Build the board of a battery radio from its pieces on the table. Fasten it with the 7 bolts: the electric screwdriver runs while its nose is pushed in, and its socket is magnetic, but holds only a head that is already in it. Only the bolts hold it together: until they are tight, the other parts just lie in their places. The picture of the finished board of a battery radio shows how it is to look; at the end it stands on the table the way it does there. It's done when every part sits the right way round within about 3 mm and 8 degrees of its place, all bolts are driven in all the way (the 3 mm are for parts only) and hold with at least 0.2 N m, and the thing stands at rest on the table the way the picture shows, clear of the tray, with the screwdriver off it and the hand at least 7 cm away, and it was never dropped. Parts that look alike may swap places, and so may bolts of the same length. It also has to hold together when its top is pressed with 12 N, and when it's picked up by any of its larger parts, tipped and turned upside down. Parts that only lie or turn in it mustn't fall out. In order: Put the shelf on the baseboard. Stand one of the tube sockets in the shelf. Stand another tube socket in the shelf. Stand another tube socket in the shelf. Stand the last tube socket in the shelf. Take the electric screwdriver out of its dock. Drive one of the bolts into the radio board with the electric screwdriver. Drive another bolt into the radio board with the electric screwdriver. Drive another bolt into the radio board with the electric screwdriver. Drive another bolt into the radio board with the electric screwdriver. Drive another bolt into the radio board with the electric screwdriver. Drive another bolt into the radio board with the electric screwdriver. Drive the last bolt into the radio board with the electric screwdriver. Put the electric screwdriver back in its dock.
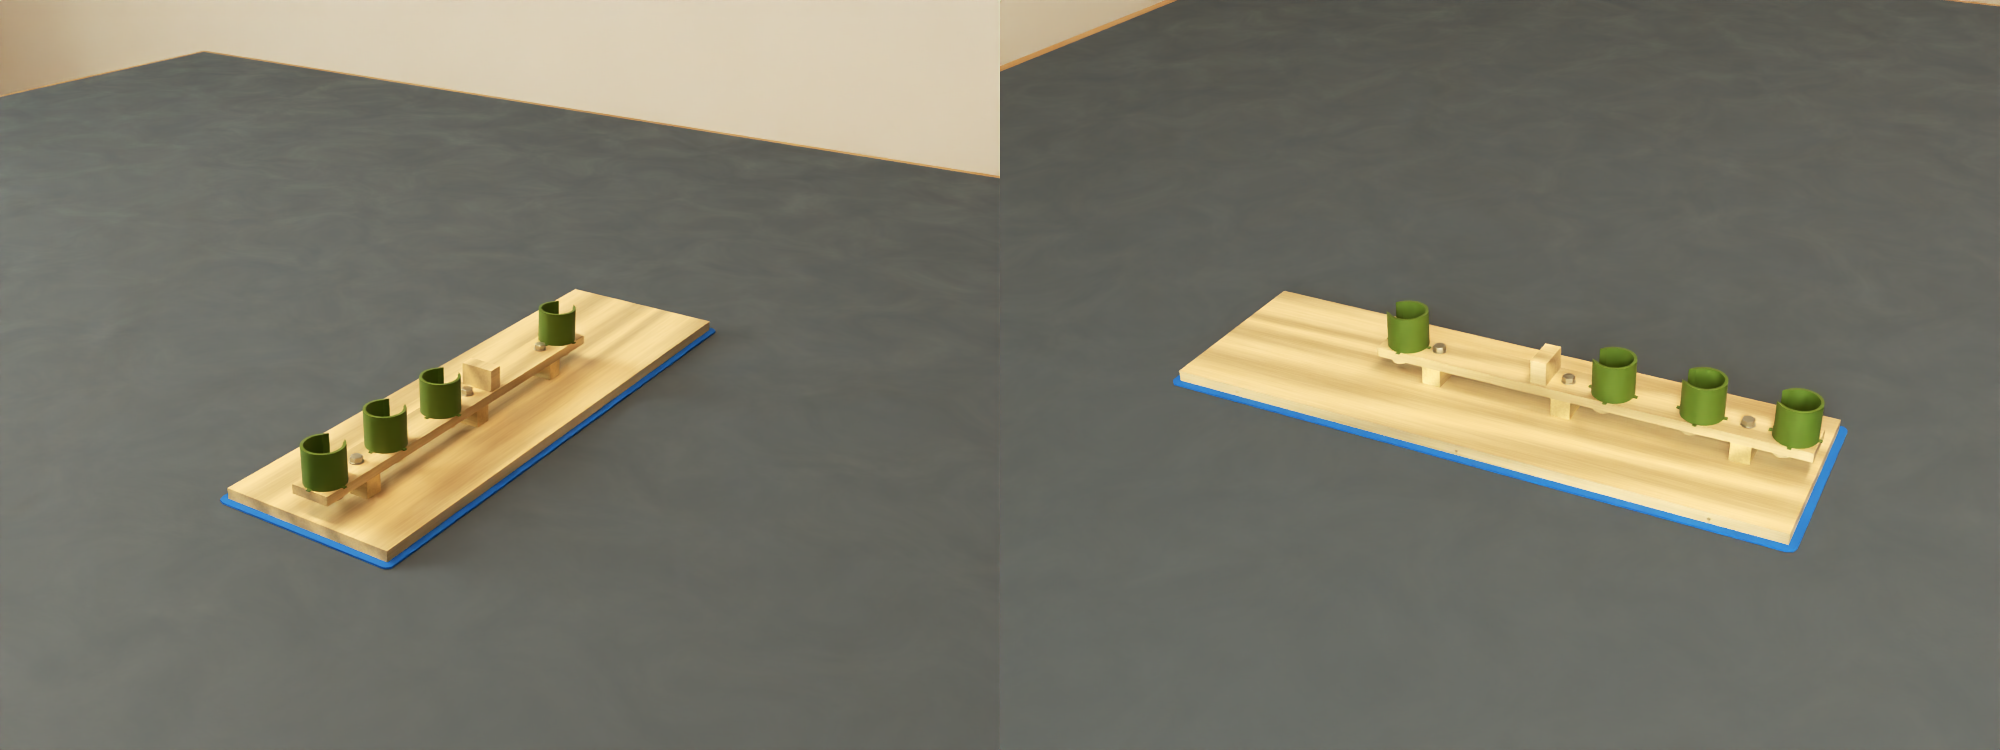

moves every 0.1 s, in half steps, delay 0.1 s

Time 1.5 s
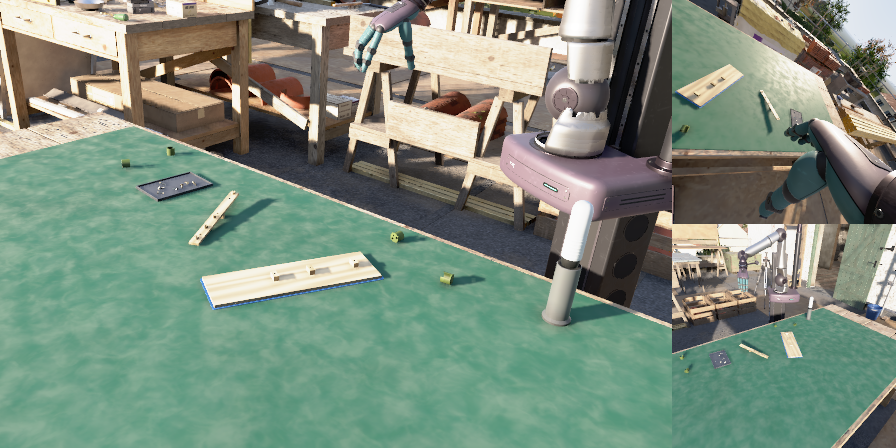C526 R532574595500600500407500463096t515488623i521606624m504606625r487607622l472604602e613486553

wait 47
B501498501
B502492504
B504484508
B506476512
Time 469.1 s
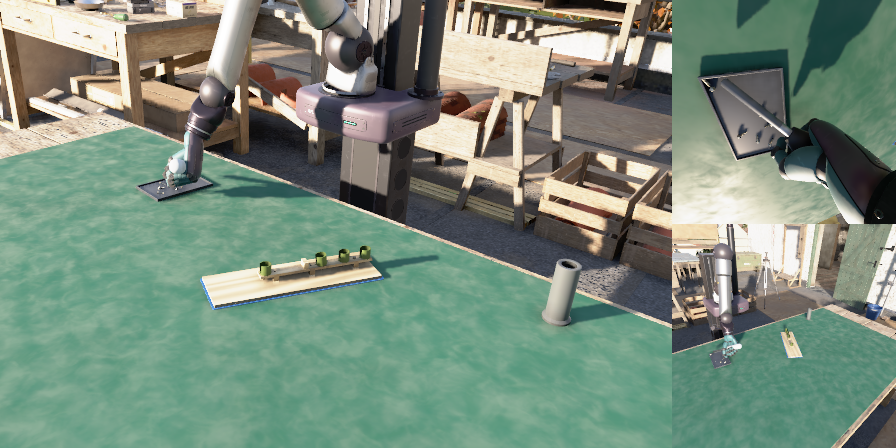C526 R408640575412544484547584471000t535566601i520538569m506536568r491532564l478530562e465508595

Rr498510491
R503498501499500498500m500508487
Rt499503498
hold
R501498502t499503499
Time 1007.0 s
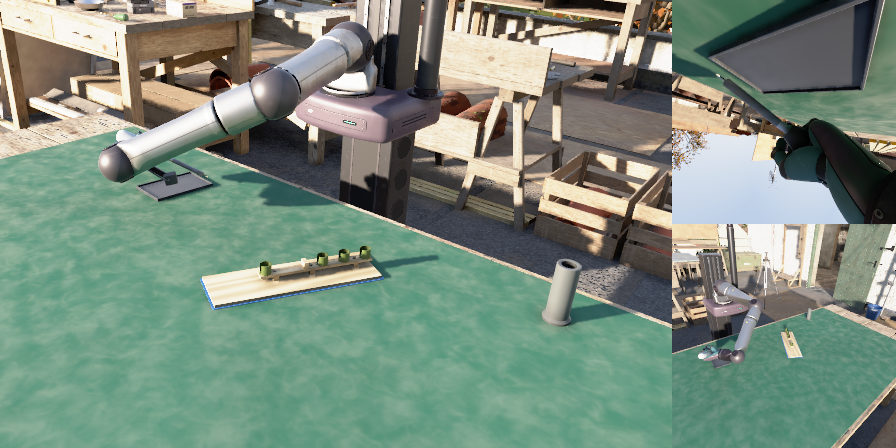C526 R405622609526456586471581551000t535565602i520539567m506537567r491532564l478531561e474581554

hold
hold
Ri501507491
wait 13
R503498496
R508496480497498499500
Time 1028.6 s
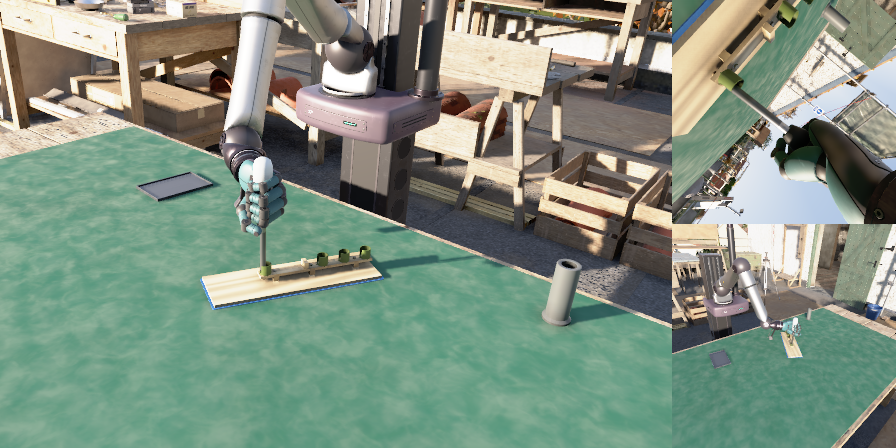C526 R469613475466510407594511467000t535565602i520539566m505537567r491532564l478531561e471524573

hold
R500506504
hold
hold
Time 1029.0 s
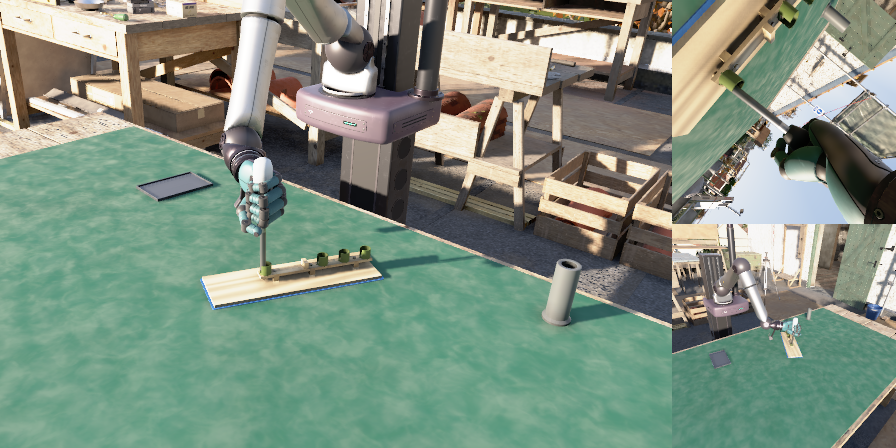C526 R469613475466510407594511467000t535565602i520539566m505537567r491532564l478531561e471524573

hold
hold
hold
R500506504
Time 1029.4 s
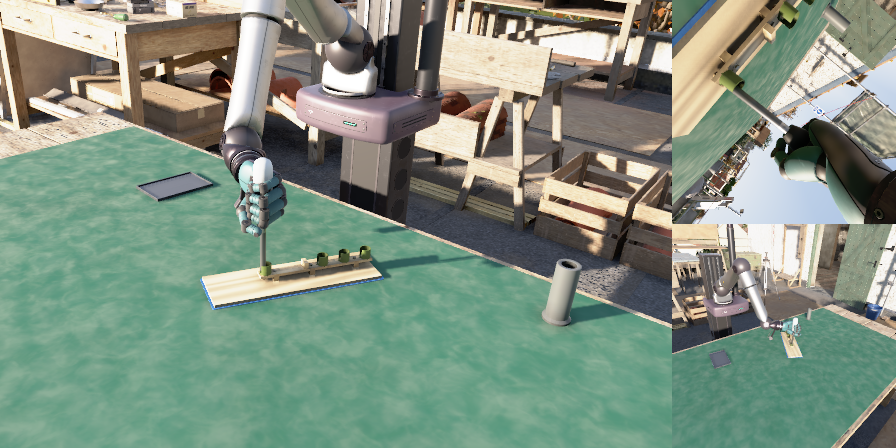C526 R469613475466510407594511467000t535565602i520539566m505537567r491532564l478531561e471524573

hold
hold
R500506504i501508492l501509487
hold
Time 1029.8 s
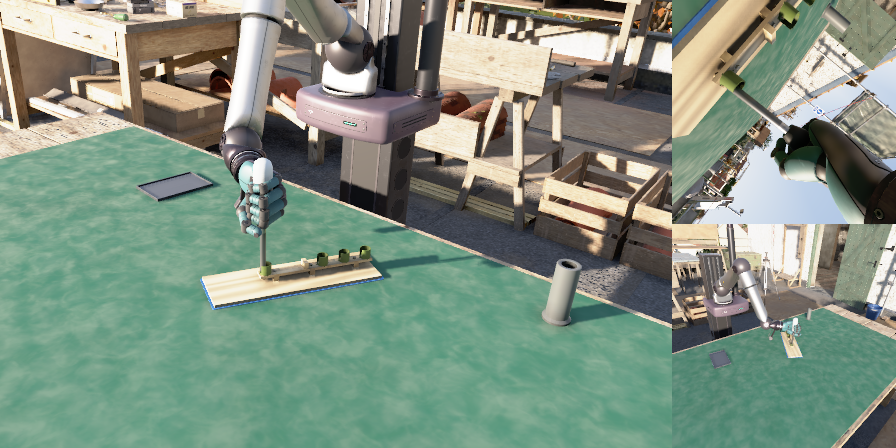C526 R469613475466510407594511467000t535565602i520539566m505537567r491532564l478531561e471524573

R500506504
Rm501510492
R500508504
Rr500510491
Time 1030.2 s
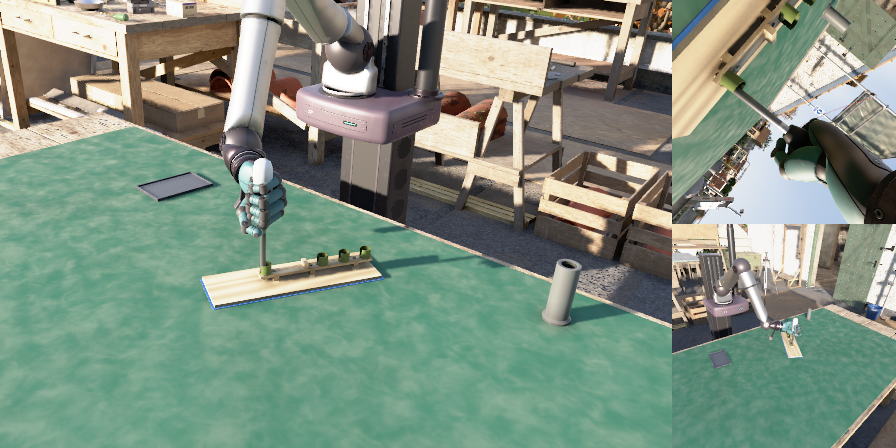C526 R469614475466510407594511467000t535565602i520539567m506537567r491532564l478531561e471524573

R500508504
hold
Rm499509492
Rr499510491
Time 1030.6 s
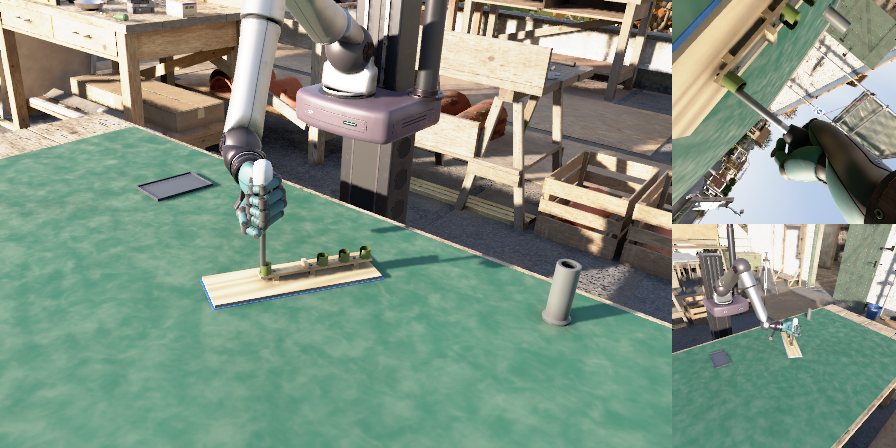C526 R469614475466510407594511467000t535565602i520539567m506538567r491532564l478531561e471524572

Ri501508491
R500508504
hold
hold
